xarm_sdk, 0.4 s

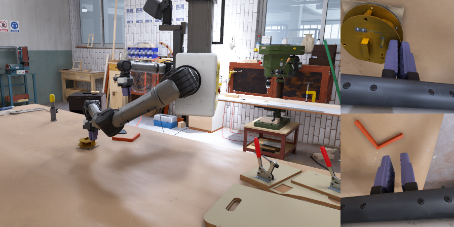R 489 -330 264, -8 3 -100, -34 -94 0, 14. L 575 -26 62, 0 1 -100, -98 20 0, 5. Base. Camera -161 1422 557, 20 -95 -22, -98 -21 1
right.set_servo_cartesian([489.4, -329.9, 263.8, 179.9, 4.8, -20.0])
right.set_gripper_position(126)
left.set_servo_cartesian([574.9, -25.6, 62.0, -179.8, 0.6, -101.3])
left.set_gripper_position(43)
base.move(0.0, 0.0, 0.0)

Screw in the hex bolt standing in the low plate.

left.set_servo_cartesian([570.8, -24.1, 61.0, -179.9, 0.6, -117.2])
left.set_gripper_position(52)
base.move(0.0, 0.1, 0.0)
